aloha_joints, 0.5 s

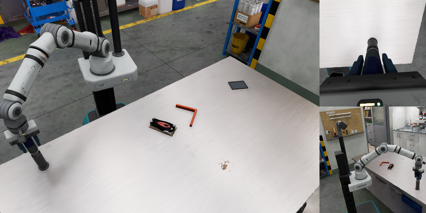R joints 40 49 64 0 66 -54, 586 -435 159, 0 -1 -100, 25 -97 1, 48. Torso joints 455. Base. Camera 1333 -184 979, -64 31 -70, 41 91 2
[0.691, 0.862, 1.124, 0.002, 1.150, -0.942, 0.43, 0.455, 0.000, 0.000, 0.000]

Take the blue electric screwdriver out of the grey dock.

[0.692, 0.862, 1.124, 0.006, 1.148, -0.944, 0.05, 0.455, 0.000, 0.000, 0.000]
